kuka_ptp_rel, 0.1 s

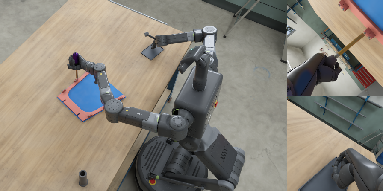R joints 63 77 -69 112 37 -88 124, 470 -484 13, 24 1 -97, 16 -99 3, 0, tips 18 41 104, 19 54 107, 7 45 63, -10 43 56, -22 42 51. L joints 89 10 -90 59 -1 -47 -3, 802 70 165, 81 58 -9, -56 82 14, 0, tips 36 -63 103, 20 -36 71, 5 -34 71, -9 -30 66, -21 -29 65. Torso joints 190. Base. Camera 1 1078 1631, 17 -57 -80, -89 -43 12

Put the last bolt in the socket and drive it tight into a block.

R: PTP_REL {A1 0.49, A2 0.41, A3 0.53, A4 0.59, A5 0.74, A6 -0.23, A7 -0.79}
